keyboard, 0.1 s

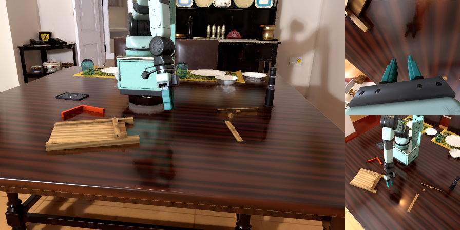R -7 326 1037, 14 95 -26, 27 22 94, 30. Camera 429, 0 33 94, 100 -1 0

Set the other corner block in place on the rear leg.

> d19 r1 w12 e3 l3
